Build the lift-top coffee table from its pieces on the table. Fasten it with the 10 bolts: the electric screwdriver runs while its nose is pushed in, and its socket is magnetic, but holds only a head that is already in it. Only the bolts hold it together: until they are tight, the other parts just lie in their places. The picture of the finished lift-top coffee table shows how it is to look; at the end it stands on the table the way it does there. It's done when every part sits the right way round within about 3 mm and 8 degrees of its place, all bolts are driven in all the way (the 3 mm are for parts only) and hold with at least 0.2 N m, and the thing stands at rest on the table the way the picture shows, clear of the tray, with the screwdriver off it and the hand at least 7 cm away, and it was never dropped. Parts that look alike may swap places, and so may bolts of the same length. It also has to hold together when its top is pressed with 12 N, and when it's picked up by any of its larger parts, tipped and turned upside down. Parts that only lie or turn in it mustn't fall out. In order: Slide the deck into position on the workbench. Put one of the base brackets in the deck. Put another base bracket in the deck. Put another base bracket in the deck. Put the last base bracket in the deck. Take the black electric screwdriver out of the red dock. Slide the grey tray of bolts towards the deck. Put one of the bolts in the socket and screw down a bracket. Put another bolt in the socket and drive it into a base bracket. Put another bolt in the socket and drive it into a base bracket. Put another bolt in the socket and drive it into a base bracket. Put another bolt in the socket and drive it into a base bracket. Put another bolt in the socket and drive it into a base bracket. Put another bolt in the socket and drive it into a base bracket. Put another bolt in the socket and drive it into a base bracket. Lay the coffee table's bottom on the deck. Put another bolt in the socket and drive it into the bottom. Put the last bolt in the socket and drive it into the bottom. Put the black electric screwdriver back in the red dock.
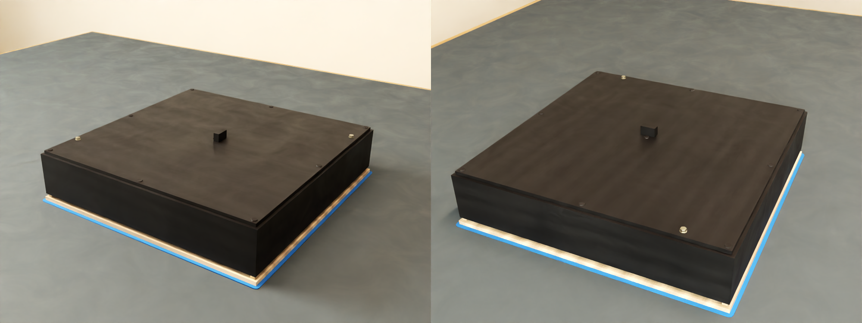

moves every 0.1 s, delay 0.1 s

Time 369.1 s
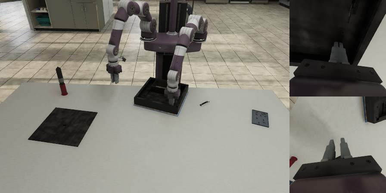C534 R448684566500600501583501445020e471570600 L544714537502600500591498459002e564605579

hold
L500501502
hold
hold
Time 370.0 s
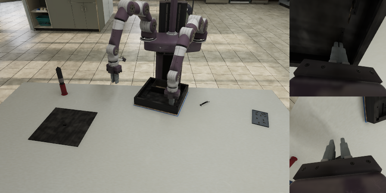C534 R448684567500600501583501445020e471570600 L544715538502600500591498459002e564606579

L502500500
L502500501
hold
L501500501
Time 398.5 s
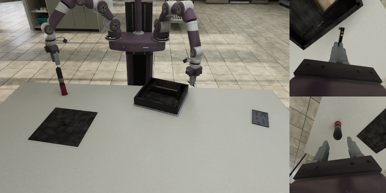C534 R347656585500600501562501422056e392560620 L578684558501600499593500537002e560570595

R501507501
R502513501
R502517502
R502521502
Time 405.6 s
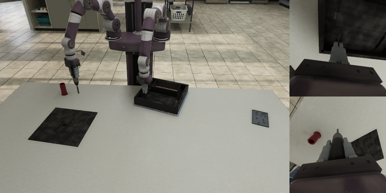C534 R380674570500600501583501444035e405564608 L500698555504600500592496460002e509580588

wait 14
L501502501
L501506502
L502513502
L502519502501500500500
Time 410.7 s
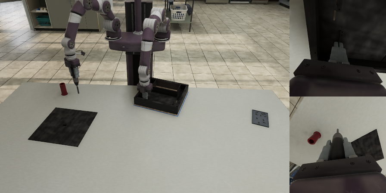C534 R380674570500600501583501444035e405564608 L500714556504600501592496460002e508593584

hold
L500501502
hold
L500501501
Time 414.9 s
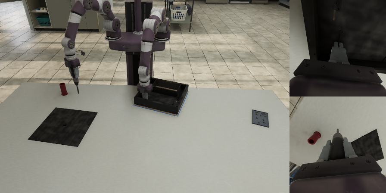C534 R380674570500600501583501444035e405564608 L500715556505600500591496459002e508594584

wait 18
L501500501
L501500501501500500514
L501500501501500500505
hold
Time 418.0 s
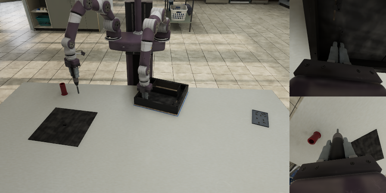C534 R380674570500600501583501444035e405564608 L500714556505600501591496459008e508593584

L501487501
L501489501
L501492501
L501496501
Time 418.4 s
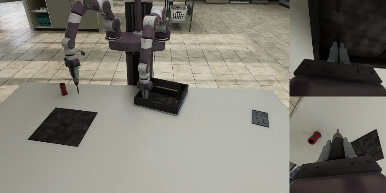C534 R380674570500600501583501444035e405564608 L500709556505600500591496459008e508589585

hold
hold
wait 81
R502495501 L501496501
R501491501 L501492501500500501500
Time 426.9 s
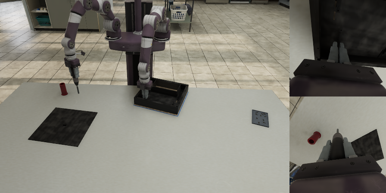C534 R380674570500600501583501444035e405564608 L500709556505600501591496459008e508589585

R501483501 L501485501
R500473501 L501477501501500502500
R500465500 L506472498501499503500
R500463499 L515475494
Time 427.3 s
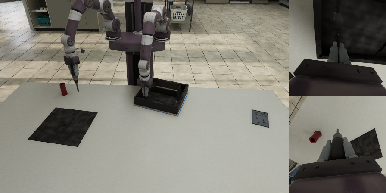C534 R380669570500600501583501444035e406560610 L500703556503600501591497459008e509584586

R500469499 L526483488500499502500
R500478499 L534492482499498501500
R500487500 L540499479499498501500
L543503478499498500500
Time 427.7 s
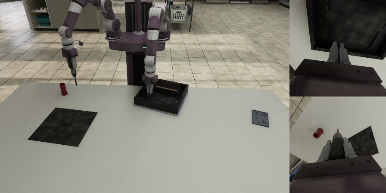C534 R379656570499600501583501444035e409554614 L511696550500600501592500461008e520579585

L545504478498499500500
L546503479
L546502478
L545503478
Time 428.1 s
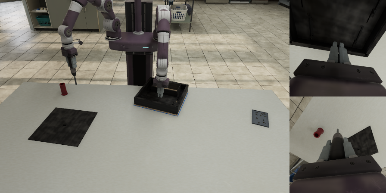C534 R379656570500600501583501444035e409554614 L527697541499600500593501462008e529582582

L546504478
L548504477499501499500
L547504477
L541504480500502499500
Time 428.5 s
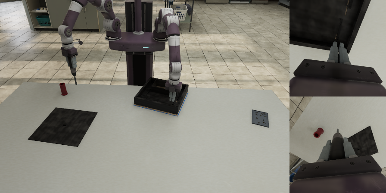C534 R379656570499600501583501444035e409554614 L546698532499600500593500462008e541589578

L532503485
L522502490499501499500
L512501495
hold
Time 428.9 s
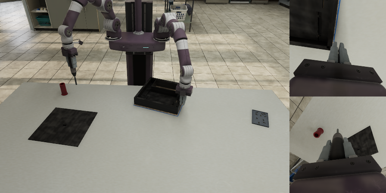C534 R379656570499600501583501444035e409554614 L560700525500600500592500460008e548597576

hold
hold
R501498501
hold
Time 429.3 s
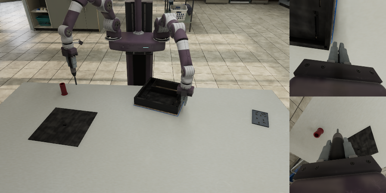C534 R379656570499600501583501444035e409554614 L561700524500600499592499460008e549598576

hold
B500503500
B500510500
B500519500
B500529500
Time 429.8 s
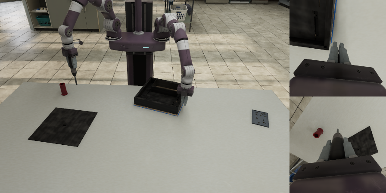C534 R380656570500600501583501444035e411554614 L562700524501600499592499460008e550598576

B500538500
B500547500
B499553500
B499559500
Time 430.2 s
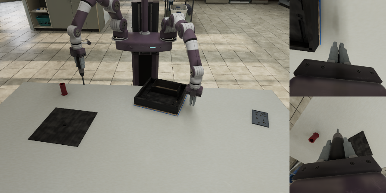C534 R398656568500600501583501444035e431554613 L580700523501600499592499460008e571598575

B499564500
B500570500
B500571500
B500573500
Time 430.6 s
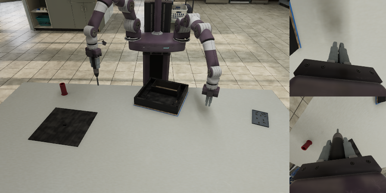C534 R425656567500600501583501444035e459554611 L607700522501600499592499460008e599598574

B499574500
B499573500
B499570501
B500567501
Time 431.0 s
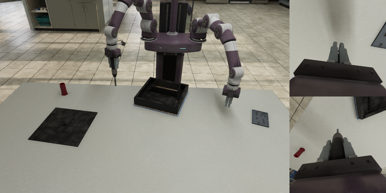C534 R452656566499600501583501444035e482554610 L634700520500600499592499460008e621598572

B500561500
B500555500
B500548500
B500540500
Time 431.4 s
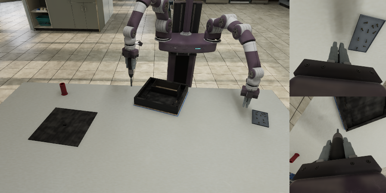C534 R481655564499600501583501444035e512554608 L663700518500600499592500460008e652598571

B500532500
B499523500
B499514500
hold
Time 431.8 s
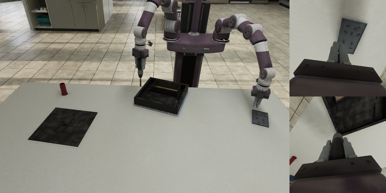C534 R492655563499600501583501444035e522554608 L674700518500600499592500460008e661598570

hold
hold
hold
hold
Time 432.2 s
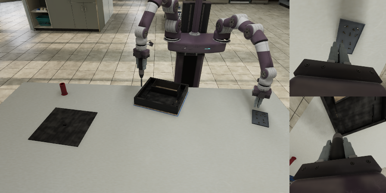C534 R493656563500600501583501444035e523554608 L675700518500600499592499460008e663598570

hold
hold
hold
hold
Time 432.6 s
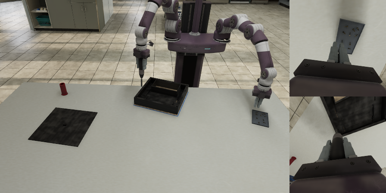C534 R493656563499600501583501444035e523554608 L675700518500600499592499460008e663598570

hold
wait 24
L500500501
L500504501
L500509501
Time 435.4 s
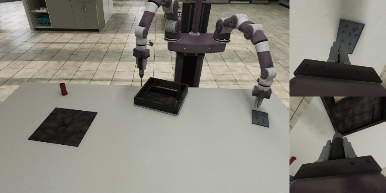C534 R493656563499600501583501444035e523554608 L675700518500600499592499460008e663598570

L499516501
L499522500
L499525500
L499525500
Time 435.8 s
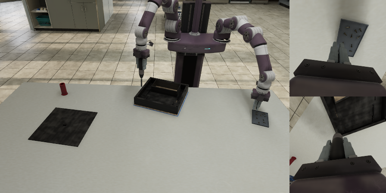C534 R493656563499600501583501444035e523554608 L674707518500600499592499460008e662604569

L499522501499501500500
L500519501
L500514501
L500510501
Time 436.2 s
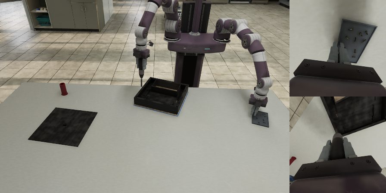C534 R493656563499600501583501444035e523554608 L674716518500600499591499459008e662613569

L500505501
L500503501
L500501501
hold
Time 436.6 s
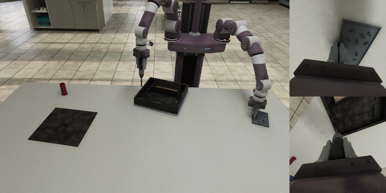C534 R493656563499600501583501444035e523554608 L674719518500600499591499459008e662616569

hold
hold
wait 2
L500501501500500501492
L500500501
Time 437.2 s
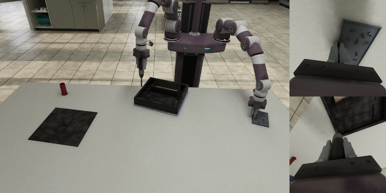C534 R493656563499600501583501444035e523554608 L674719517500600499591499460003e662616569

hold
hold
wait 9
L500499502
hold
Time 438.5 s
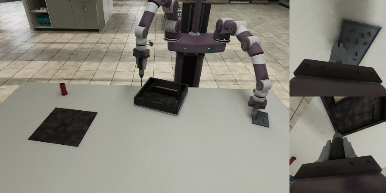C534 R493656563499600501583501444035e523554608 L674719518500600499591500460003e662616569

L499499504500502500500
L497499507500503500500
L494498512500505500500
L491498516501507500500
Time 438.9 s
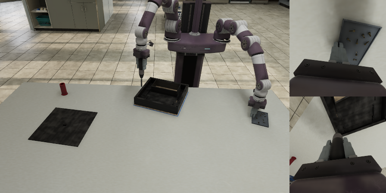C534 R493656563499600501583501444035e523554608 L674719518500600499591499458003e662615569

L488498520501508500500
L486498523502509501500
L484499525501509501500
L484498525501509500500
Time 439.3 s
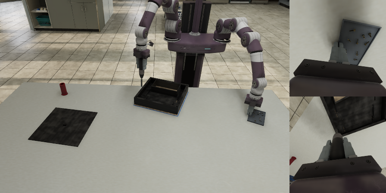C534 R493656563499600501583501444035e523554608 L669719525500600498585498447003e660607570

L484499525502509501500
L486499523502508501500
L488499520502506500500
L491499517501504500500
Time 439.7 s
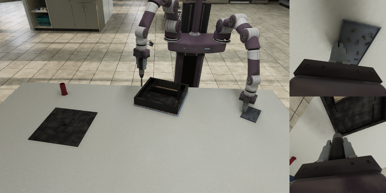C534 R493656563499600501583501444035e523554608 L665719532500600498579499438003e658603571

L492499514502503501500
L495499511502502501500
L496500508
L498500506502501500514
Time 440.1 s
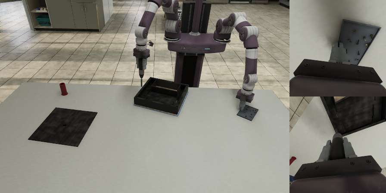C534 R493656563499600501583501444035e523554608 L662719536500600498576499435003e657601572

L498500505501501500507
L499500503
hold
hold
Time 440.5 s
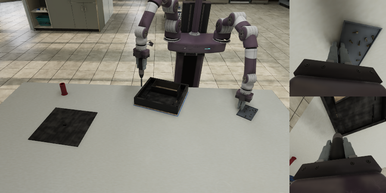C534 R493656563499600501583501444035e523554608 L662719537500600499575499434010e656601572

hold
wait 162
R502498501
R507499499499501499500 L500496501
R515500497498501499500 L500491501
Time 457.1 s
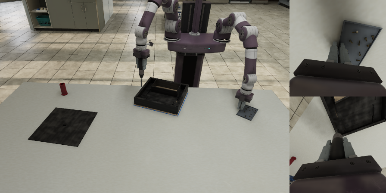C534 R493656563499600501583501444035e523554608 L662719537500600499575499434010e656601572

R528502493496502498500 L501484501
R539503491495502496500 L501478501501498501500
R548504490494502494500 L501478501501493501500
R551503489494502493500 L501482501501486500500
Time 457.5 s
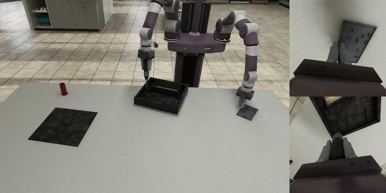C534 R504658560503600496582496442035e527553607 L662714537500600499576500435010e656596573

R554503490494502492500 L502489500500477499500
R555502490495502492500 L502494499501468499503
R557502492496501492500 L503498499501462499503
R558502493496500491500 L503499498501460499496
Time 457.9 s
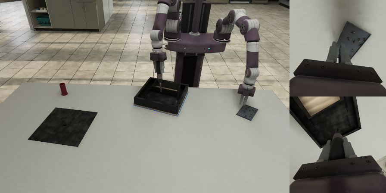C534 R528660555513598487578482441034e537552606 L662709537501600500595499468013e656592573

R561503496496500490500 L503500498500460499500
R563502497497499489500 L502500499500459499500
R562501500498498489500 L502500500500459499500
R561499501499498489500 L503500499501458498500
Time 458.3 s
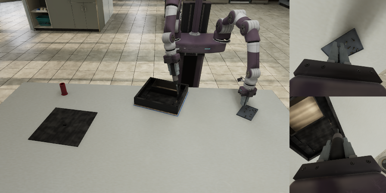C534 R550662552524596483576471442034e543552605 L663709536502600501598498518008e656593573

R559498503499498489500 L503500498501457498500
R557498504500498489500 L502500498500457498500
R554498506501498489500 L502500499500458498500
R548498507502497490500 L502499499500459497500
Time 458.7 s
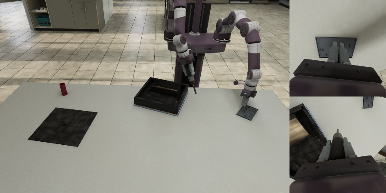C534 R575662553537591483573460444034e552554605 L664709535502600504570496572008e657595572

R535498505501498493500 L502499499500459497500
R522498504501499495500 L502500499500459497500
R510498503 L502500499499459497500
R503498502 L501500499499460497500
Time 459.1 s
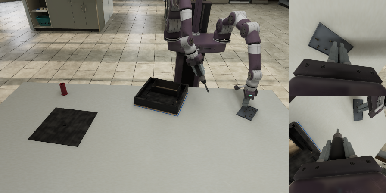C534 R591662555547587487570454445035e558556604 L665710533503600506510494599008e657597572

L501499499499459496500
L502499499500459496500
L502499498499459496500
L502500499499460496500
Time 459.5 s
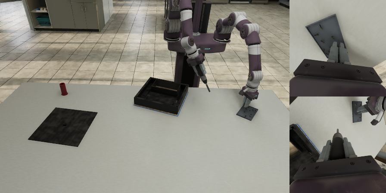C534 R591662555547587487569454445035e558556604 L665710533504600507460495591008e657598571

L502500499499463496500
L502499499499466497500
L501499500499475498500
L501499500500484498500
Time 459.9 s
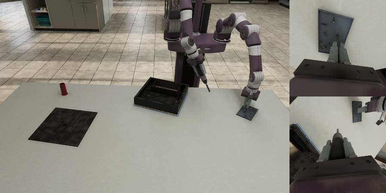C534 R591662555547587487569454445035e558556604 L667710531504599509416499553008e657599571

hold
hold
hold
L499499502
hold
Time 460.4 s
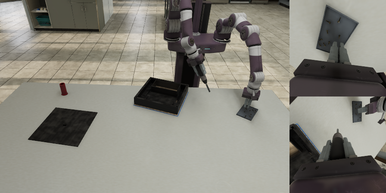C534 R591662555547587487569454445035e558557604 L667710531505599510411500545008e657600571

hold
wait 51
L500500501
L499503501
L499507501500499500500
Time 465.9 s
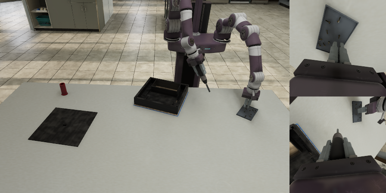C534 R591662555547587487569454445035e558557604 L667711531505599510411500546008e657600571

L498512500
L498514499
L499512500499500500500
L499509501
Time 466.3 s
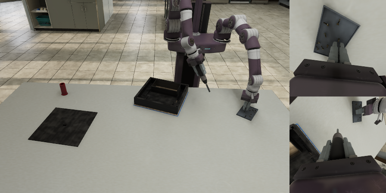C534 R591662555547587487569454445035e558556604 L666717531505599510411500545008e657606570

L500506501
L500506501
L500504501
L499502501
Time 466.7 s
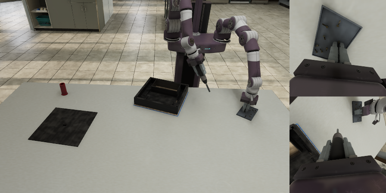C534 R591662555547587487569454445035e558556604 L666719531505599509411500545008e657608570

L499502501
hold
hold
hold
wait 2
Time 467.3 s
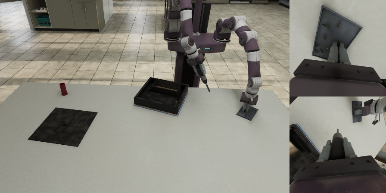C534 R591662555547587487569454445035e558557604 L666719531505599509411500545008e657608570

hold
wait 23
L499502501500500500492
L499501501
L500500501
